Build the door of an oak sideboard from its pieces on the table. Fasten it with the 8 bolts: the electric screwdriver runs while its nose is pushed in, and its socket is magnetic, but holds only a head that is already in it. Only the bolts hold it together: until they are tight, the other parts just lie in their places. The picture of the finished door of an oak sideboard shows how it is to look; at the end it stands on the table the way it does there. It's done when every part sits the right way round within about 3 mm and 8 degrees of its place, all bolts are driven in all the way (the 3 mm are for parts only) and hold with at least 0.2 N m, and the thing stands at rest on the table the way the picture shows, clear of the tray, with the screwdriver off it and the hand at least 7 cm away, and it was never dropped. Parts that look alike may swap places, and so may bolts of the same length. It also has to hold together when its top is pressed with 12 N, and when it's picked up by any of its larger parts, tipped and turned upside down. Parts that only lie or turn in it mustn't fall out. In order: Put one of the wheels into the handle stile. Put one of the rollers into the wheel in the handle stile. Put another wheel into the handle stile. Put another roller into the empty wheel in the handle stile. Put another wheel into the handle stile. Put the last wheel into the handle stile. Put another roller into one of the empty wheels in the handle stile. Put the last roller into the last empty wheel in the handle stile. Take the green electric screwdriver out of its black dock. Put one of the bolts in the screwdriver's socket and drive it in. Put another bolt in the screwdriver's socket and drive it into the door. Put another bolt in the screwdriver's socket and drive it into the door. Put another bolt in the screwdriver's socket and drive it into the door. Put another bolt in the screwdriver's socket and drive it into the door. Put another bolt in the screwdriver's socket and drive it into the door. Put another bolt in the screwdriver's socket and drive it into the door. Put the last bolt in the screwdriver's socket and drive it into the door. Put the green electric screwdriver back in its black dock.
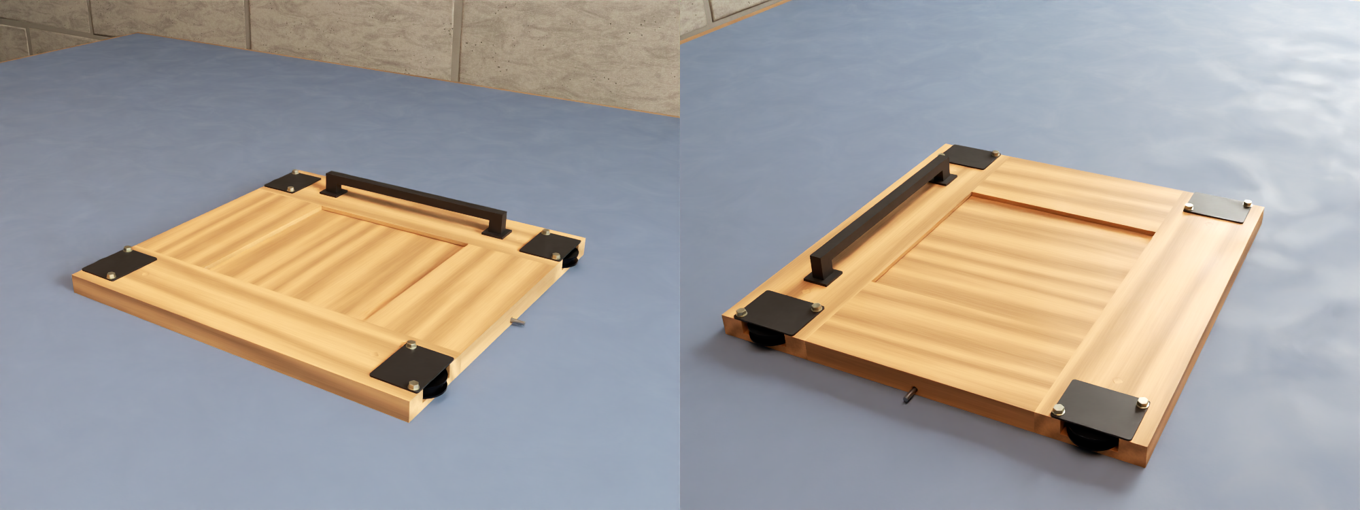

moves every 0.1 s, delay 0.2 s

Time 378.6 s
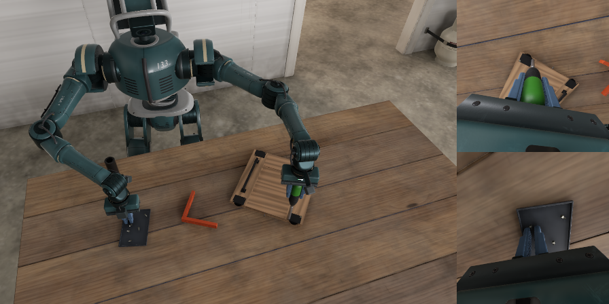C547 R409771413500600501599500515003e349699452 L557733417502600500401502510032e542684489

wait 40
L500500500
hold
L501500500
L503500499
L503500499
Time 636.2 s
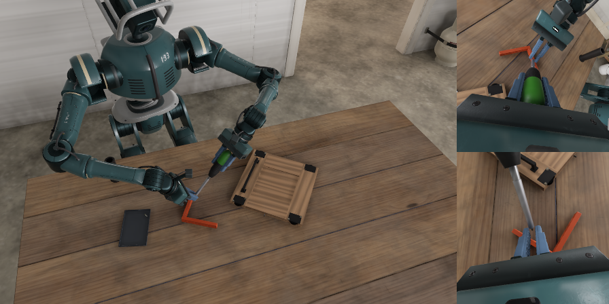C547 R470755432551581529550500413012e370697427 L492730443446577466430481569032e541699532

R500500500
hold
hold
hold
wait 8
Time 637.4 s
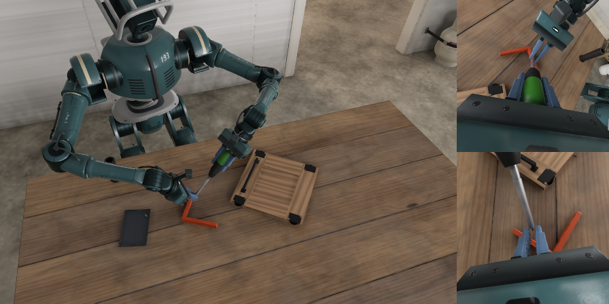C547 R470755432551581530550500413012e370698427 L492729443446577466430481569032e541699532

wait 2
R499500500
R498498500 L501497501
R497496499 L504494502
R496495498499498500500 L509489504501499500500
R494494497497496500503 L514485506502498499500
R491493496495493500500 L520482509503497498500
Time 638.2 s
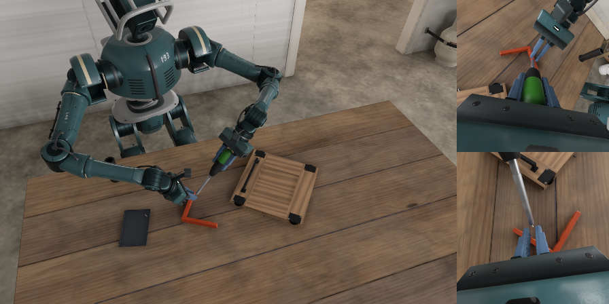C547 R469754432551581530550500414012e370697427 L494728444446577466430481569032e541699533

R489494496493490500500 L528481512505496497500
R488496497491488500495 L538482514508494496500
R488498497490487500500 L544486516509492495500
R487500497490486500500 L546489518509491494500
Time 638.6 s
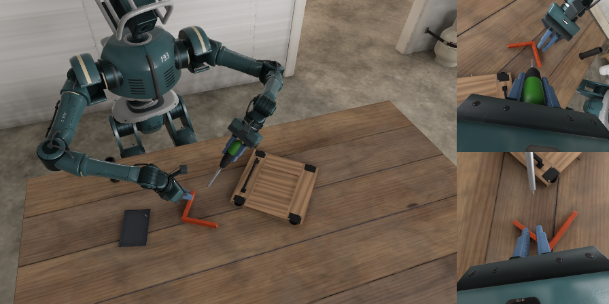C547 R464752430547584528562491422011e367694427 L507719449452582470425479562032e544692537

R487501496490485501500 L546493518510491493500
R488501496490485501500 L547498518510491493500
R488502496491485501500 L547502518509491493500
R488503497491485501500 L549502518508490493500
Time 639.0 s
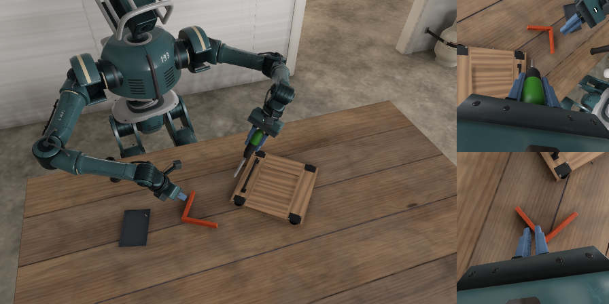C547 R458752428541588524578481440010e364693426 L527716458464590477415479548032e546686541

R488503497491485501500 L550502518509490492500e502489507
R488502497492485501500 L549503518509490492500
R487502497492484501500e496494500 L546504518508490492500
R487502497492484501500 L545506517507489492500
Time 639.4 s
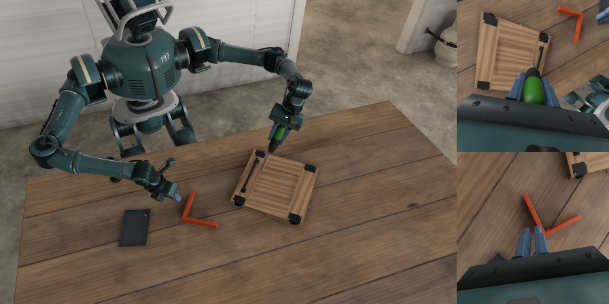C547 R453753426535591521588475460010e363692426 L546717465476596484407483534032e547683544

R487503496492484501500 L545509517507489491500
R488504496493484502500 L544513516506490491500
R488503497493484502500 L541515514506490491500
R488503498493485502500 L535518511505491492500
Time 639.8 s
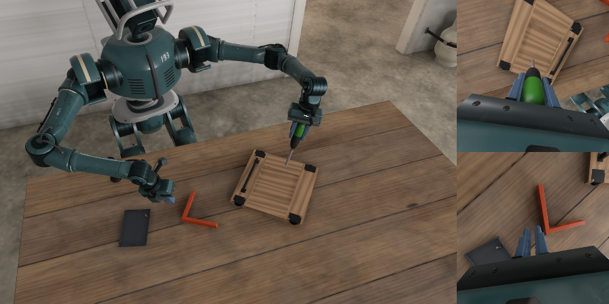C547 R448754424529594518595474486010e361690427 L566721473490599492402492517032e547681545

R487504497493484502500 L526518507504493494500
R488504496494484502500 L515515504502495496500
R488504497494484503500 L507509502501497497500
R488504496494484503500 L502503501
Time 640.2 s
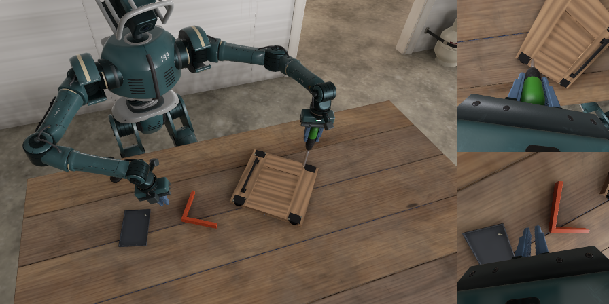C547 R442756423522597514596476513010e359690427 L580728478501600498400501504032e547682544

R488504496494483502500 L500500500
R487505496495483503500
R487505497495483503500
R488505497495484503500
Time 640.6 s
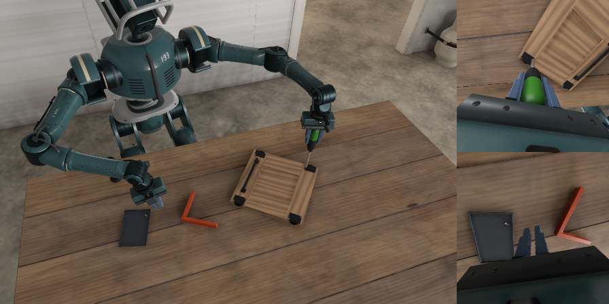C547 R437758421515598510590482539010e357689427 L581730478503600499400503502032e547682544

R488506498496484504500
R488506497496483504500
R489506497496483503500
R489507498496484503500
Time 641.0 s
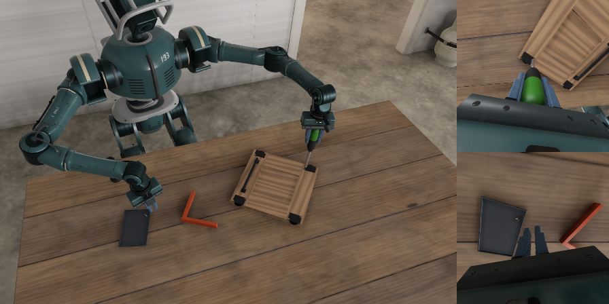C547 R432760419508599507578490561010e356689427 L581730478503600499400503502032e547682544

R490508499497484504500
R492508498498486504500
R495507498498489503500
R496505499498493502500
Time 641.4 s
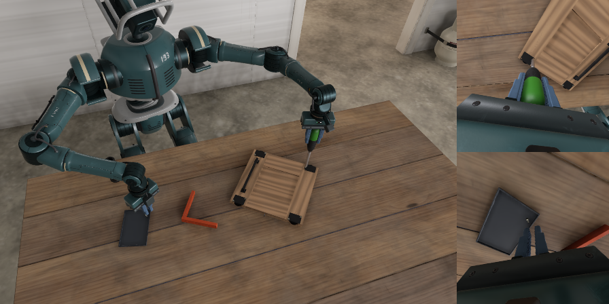C547 R428763418502600503561497579010e356689427 L581730478503600499400503502032e547682544

R497503499499496501500
hold
R500500500
R500499500500500500500
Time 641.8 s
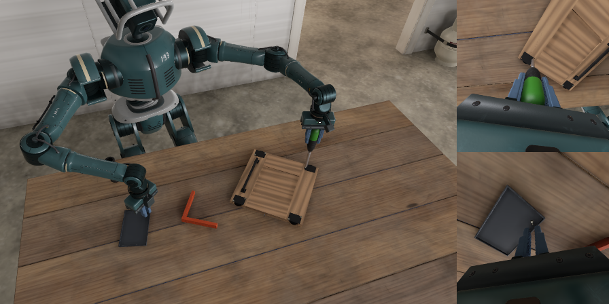C547 R427765417499600501553500585010e356689427 L581730478503600499400503502032e547682544

hold
R500500500
hold
hold
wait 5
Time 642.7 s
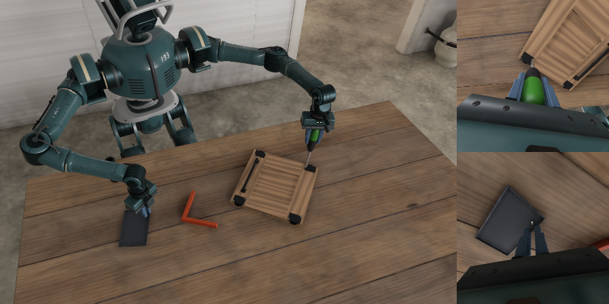C547 R427765417499600501553500585010e356689427 L581730478503600499400503502032e547682544

hold
hold
hold
hold
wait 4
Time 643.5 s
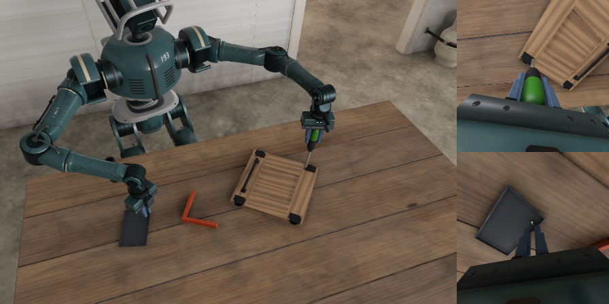C547 R427765417499600501553500585010e356689427 L581730478503600499400503502032e547682544

hold
hold
hold
hold
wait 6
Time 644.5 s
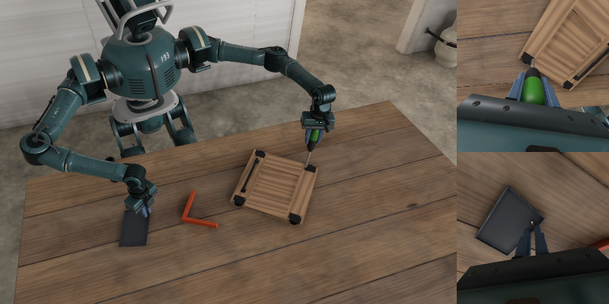C547 R427765417499600501553500585010e356689427 L581730478503600499400503502032e547682544

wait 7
R500500500500500500505
R500501501500501500500
R499503501500502500500e500498500 L500500499
R497506502500504500497 L500502498
R497508502500505500500 L499504498
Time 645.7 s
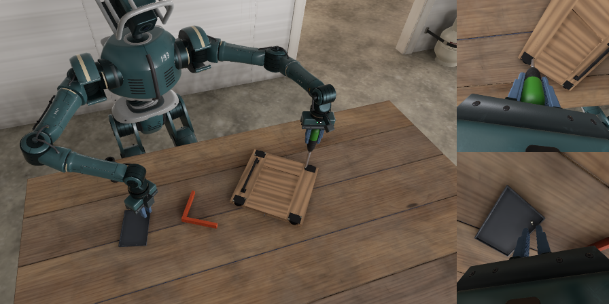C547 R427765417499600501554500584015e356689427 L581730478503600499400503502032e547682544

R497509502500504500500 L499504499
R498507501 L499502500
R499505500 L499502500
R500503500 L500502500
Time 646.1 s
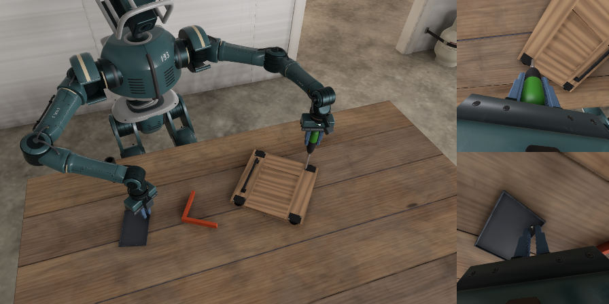C547 R425769418499600501559500581012e356690427 L581732477503600499400503502032e546683543

R500502500 L500502500
L499501500
L499501501
hold
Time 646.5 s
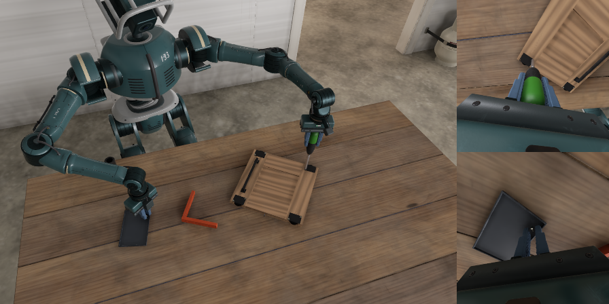C547 R425770418499600501559500581012e356691427 L581733477503600499400503502032e546683543

hold
R500500500500500500495
hold
L500500499
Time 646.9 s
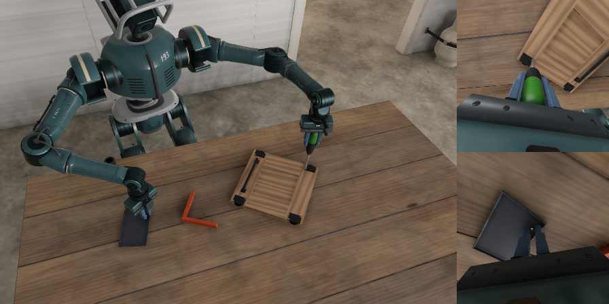C547 R425770418499600501559500581011e356691427 L581734477503600499400503502032e546683544

R499500500
R498500500500500500497
R495500500 L500500500500500500500
R493500500
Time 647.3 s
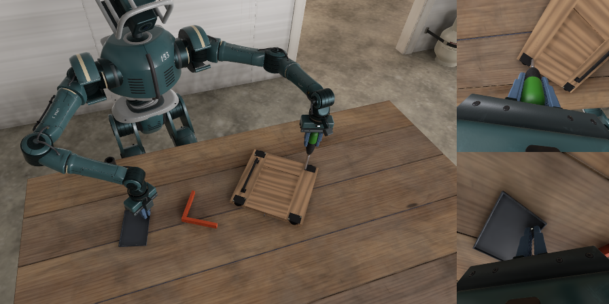C547 R425770418499600501559500581006e356691427 L581734477503600499400503502032e546683543

R494501499
R496501499
R497501500
R498501500500500500505
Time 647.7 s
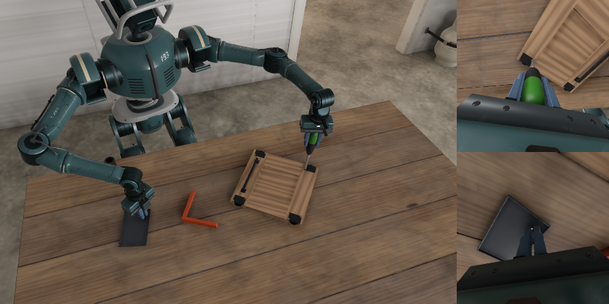C547 R423770418499600501559500581006e354690428 L581734477503600499400503502032e546683543

hold
hold
R501500500
R502500499
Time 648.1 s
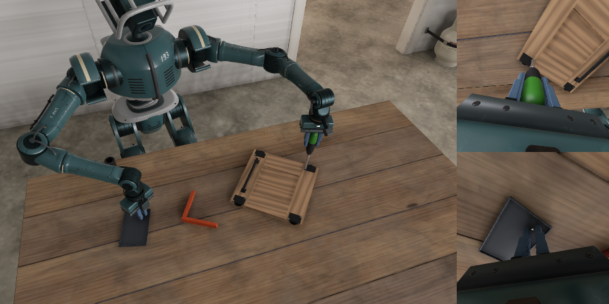C547 R422770418499600501559500581011e353690428 L581734477503600499400503502032e546683543

R503500498
R503500498
hold
hold
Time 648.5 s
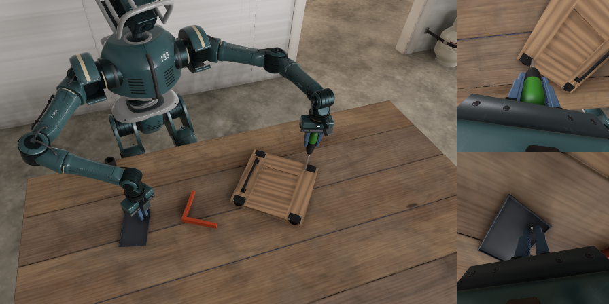C547 R423770417499600501558500581011e353691428 L581734477503600499400503502032e546683543

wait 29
R500500499500501500500 L500502500
R500501499 L500505500
R500502500500501500500 L500507500
R500502500 L500508500
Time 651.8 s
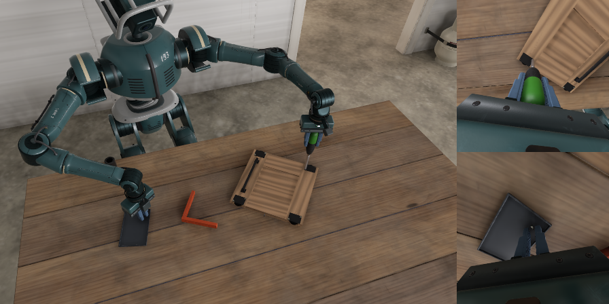C547 R423770417499600501559500581011e354691428 L581734477503600499400503502032e546683543

R500502500 L500508500
R500502500500501500500
L500507501
hold
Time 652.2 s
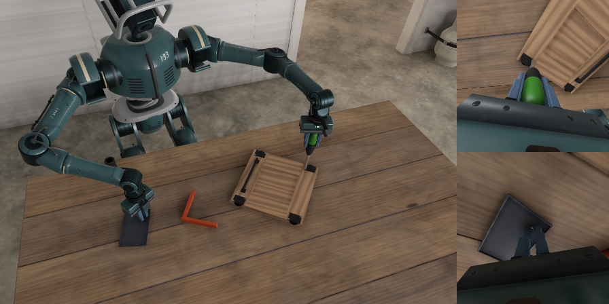C547 R423771417499600500560500580011e354691428 L580735477503600499400503502032e546684543

R501501500500500500489
L501507500
hold
hold
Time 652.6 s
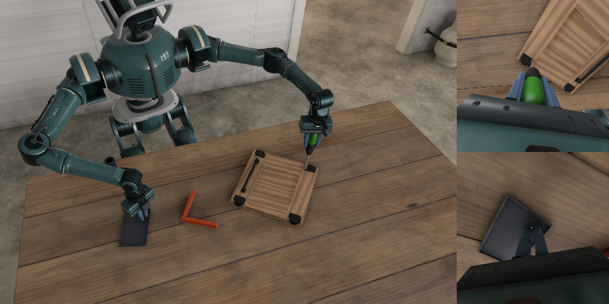C547 R423771417499600500560500580007e354691428 L581735477503600499400503502032e546684544

hold
L500507500
L500508500
hold
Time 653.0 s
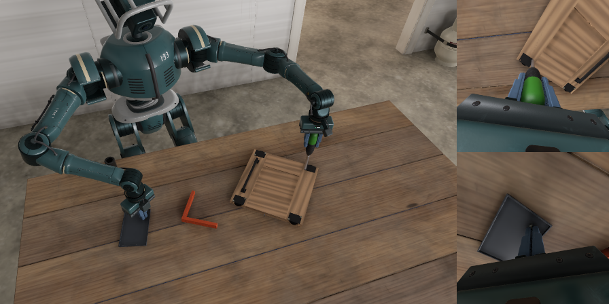C547 R423771417499600500560500580002e354691428 L581735477503600499400503502032e546684544

L501508499
hold
L500508500
hold
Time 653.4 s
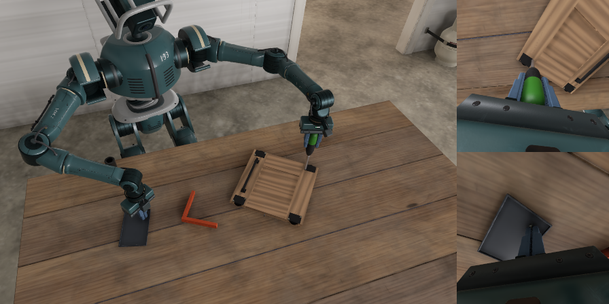C547 R423771417499600500560500580002e354691428 L581735477503600499400503502032e546684543

hold
hold
L501508500
hold
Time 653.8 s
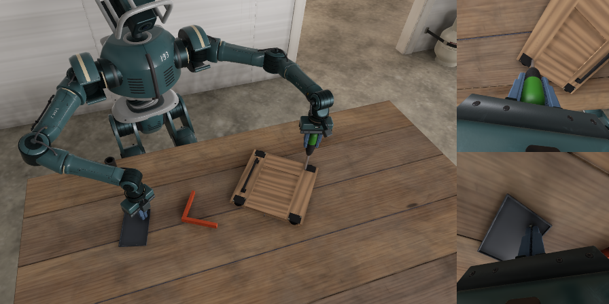C547 R423771417499600500560500580002e354691428 L581735477503600499400503502032e546684543

hold
L500508500
hold
L501508500
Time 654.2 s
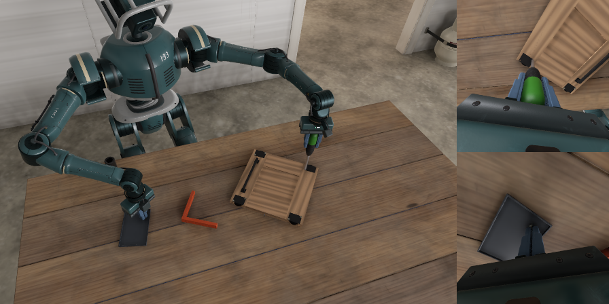C547 R423771417499600500560500580002e354691428 L581735477503600499400503502032e546684543

hold
hold
hold
hold
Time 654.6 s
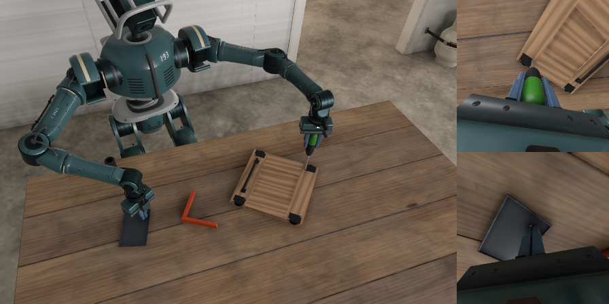C547 R423771417499600500560500580002e354691428 L581735477503600499400503502032e546684543

hold
hold
hold
hold
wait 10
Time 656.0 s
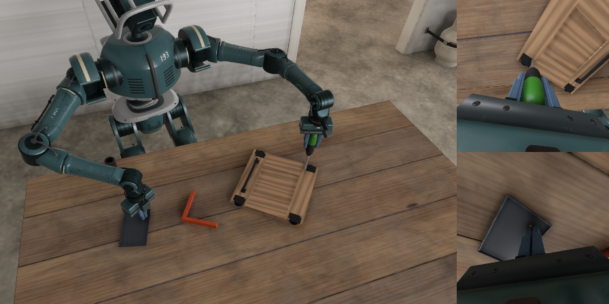C547 R423771417499600500560500580002e354691428 L581735477503600499400503502032e546684543

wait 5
L500504501500499500500
L500500501500498500500
L501499500500498500500
L500500500500498500500
L500499500
L501498500500499500500
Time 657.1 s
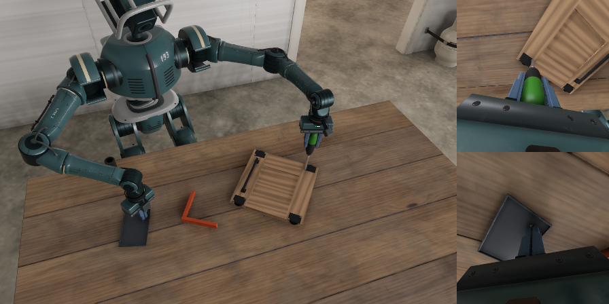C547 R423771417499600500560500580002e354691428 L581735477503600499400503500032e546684544

L501496500
L500494500
R500501499500500500500 L500491500501501500500
L500490502
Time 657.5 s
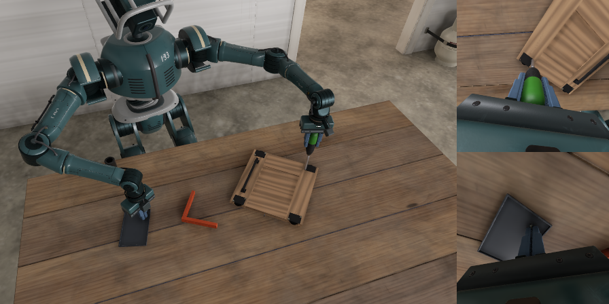C547 R423771417499600500560500580002e354691428 L581734477502600499400502498032e546684544

L499493503500502500500
R500501500 L500495504500503500500
L500497503
L500499501500501500500
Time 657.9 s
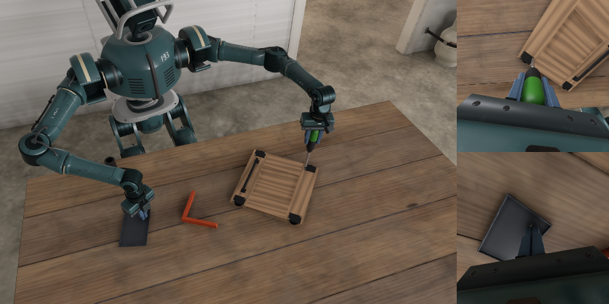C547 R423771417499600501560500580002e354691428 L581731478503600500400503500032e547682544

hold
hold
hold
hold
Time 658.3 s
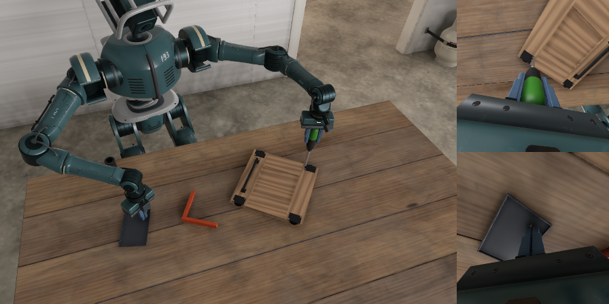C547 R423771417499600500560500580002e354691428 L581731479503600500400503502032e547682545

hold
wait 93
R500500500 L498496500499500500500
R500497500 L495492499498501500500
R502492501501501500500 L488487499497503501500
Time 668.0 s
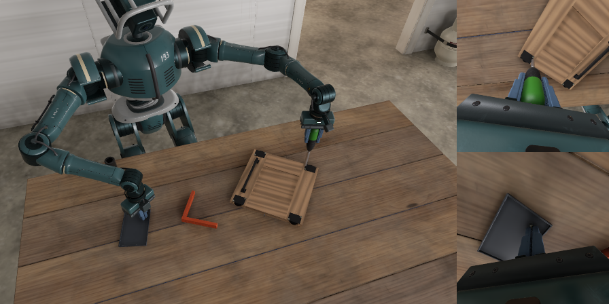C547 R423771417499600500560500580002e354691428 L581731479503600500400503502032e547682545

R504487501501503499500 L478483498496505503500
R507485502503506499500 L469481496494507504500
R510483504505509498500 L461481494493508504500
R516484505506512498500 L455482492492508504500
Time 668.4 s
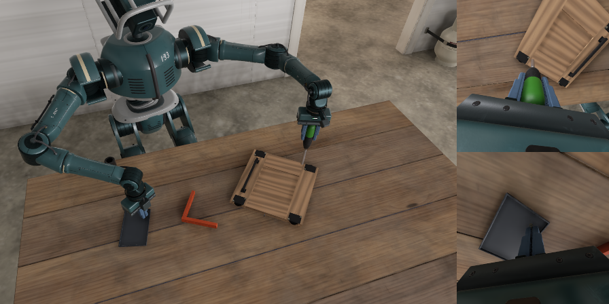C547 R424767417500600502563499578002e354689428 L574725478500600494400500508032e548681550

R520487506507514498500 L453484492491508504500
R522488507507515497500 L453487492491509504500
R522490508508515497500 L452490491491509504500
R524492509508516498500 L451492489491509503500
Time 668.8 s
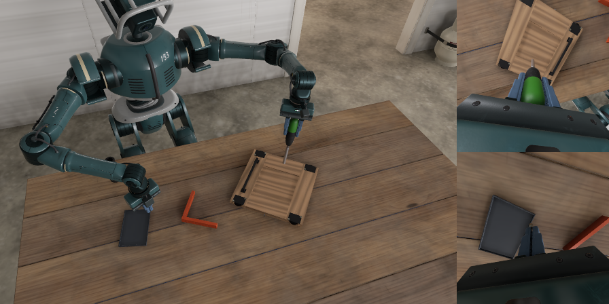C547 R430761419503599510575491566002e357689427 L557718475494598483402498519032e548681555

R526494509508516498500 L450495487491508503500
R527495508509515499500e518501498 L450497487491508503500
R526495508509515499500 L450500489491508503500e500504498
R525495508509515499500 L451503490490508502500
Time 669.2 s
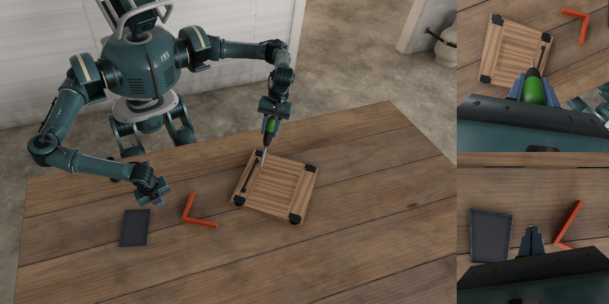C547 R441757423510597520588482544002e363690426 L536715470487595471405497532032e548683557

R524496508510515500500 L452507491490508502500
R524497508510515501500 L456513492491508502500
R525496509510515501500 L464514492492506501500
R525495510510514501500 L474513493494505501500
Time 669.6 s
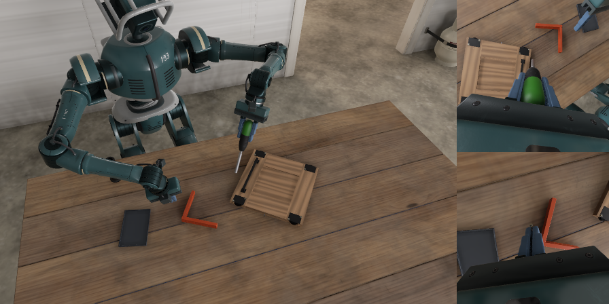C547 R453755428517593533596477517002e374692426 L512718465479589459411500545032e548686555

R525496510510514501500 L484510495496503501500
R525497509510514502500 L492506497497502501500
R526498509511514503500
R526498509511513503500
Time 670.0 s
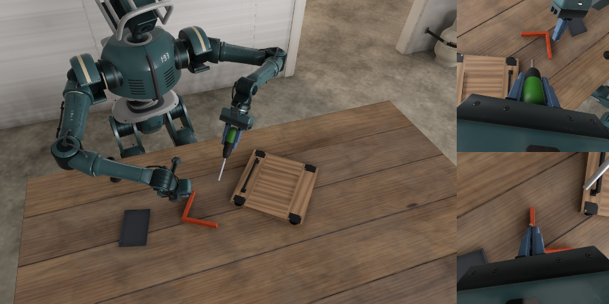C547 R464754432523588542597478492002e382694427 L502724462476585453414503550032e547690553

R525499509511513503500
R524500508511513503500
R524503508512513503500
R522505507511512503500
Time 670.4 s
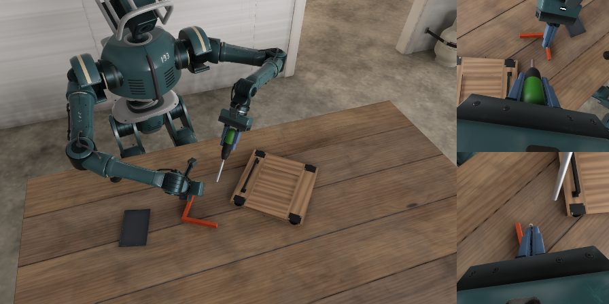C547 R475753437528581552594487469002e391698430 L501724462475584453414503551032e547690553

R519506506510510504500
R514505504507508503500
R510505503505505502500
R505503502503503501500
